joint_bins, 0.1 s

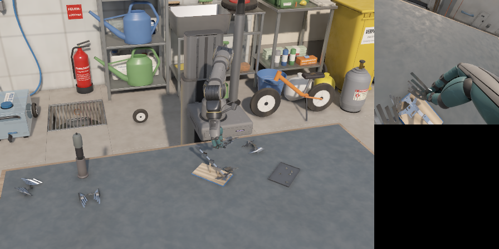R joints -1 22 -27 83 20 55 9, 541 -136 943, -9 34 -94, 80 -54 -27, 0, tips 14 33 104, 17 44 105, 4 45 105. Torso joints 430. Base. Camera 1788 -625 1843, -82 23 -52, 26 97 1

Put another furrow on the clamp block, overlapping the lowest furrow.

131 132 130 131 132 121 124 0 128 128 128 128 128 128 128 128 128 128 128 128 128
